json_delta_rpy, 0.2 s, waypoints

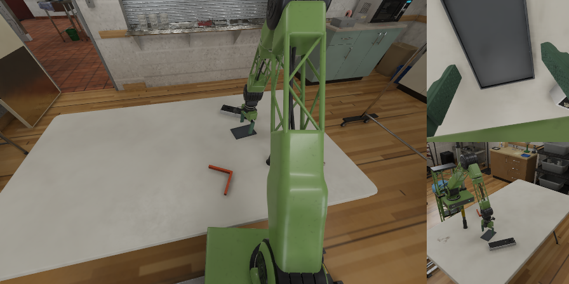R 793 14 49, 0 0 -100, 93 36 0, 104. Base. Head 2 48. Camera 19 198 746, 67 2 -74, 3 -100 0

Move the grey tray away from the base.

{"arm": {"position": {"x": -4.4, "y": 10.0, "z": -14.0}, "rotation": {"roll": -0.4, "pitch": -0.1, "yaw": 0.0}}}
